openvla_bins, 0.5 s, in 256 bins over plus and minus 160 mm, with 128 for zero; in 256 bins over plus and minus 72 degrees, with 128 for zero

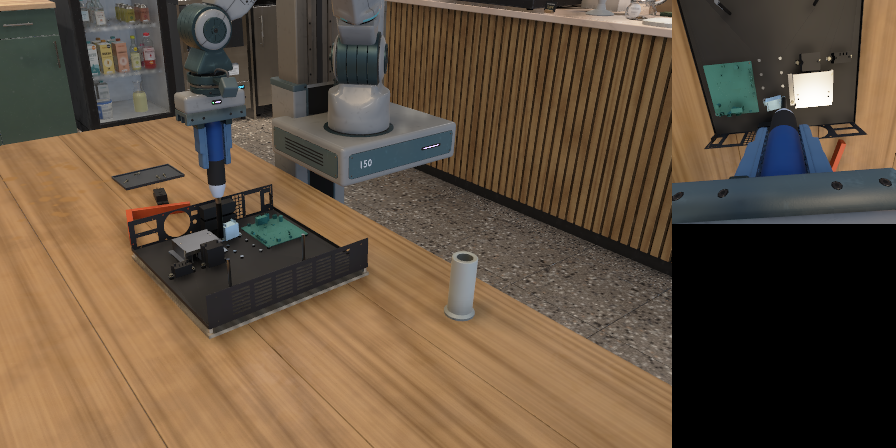R -215 -116 1076, -1 90 43, -80 25 -55, 32. Base. Camera 1304, 0 -90 -43

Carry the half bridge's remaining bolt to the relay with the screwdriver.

128 128 128 128 128 128 1 128 128 128
